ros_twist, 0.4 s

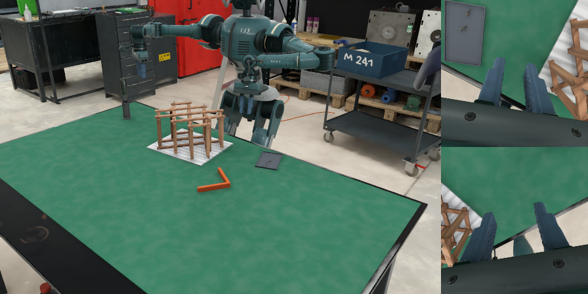R 441 -339 280, 1 0 -100, -35 -94 0, 46. L 375 266 218, 23 9 -97, 31 -95 -1, 24. Base. Camera 1646 1192 821, -69 -58 -44, -64 76 1

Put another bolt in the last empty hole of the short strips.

right_twist: {linear: {x: 0.000, y: 0.000, z: 0.000}, angular: {x: 0.00, y: 0.00, z: 0.00}}
right_gripper: {position: 0.046}
left_twist: {linear: {x: 0.013, y: 0.126, z: -0.161}, angular: {x: 0.13, y: -0.61, z: -0.35}}
left_gripper: {position: 0.024}
cmd_vel: {linear: {x: 0.000, y: 0.000}, angular: {z: 0.000}}
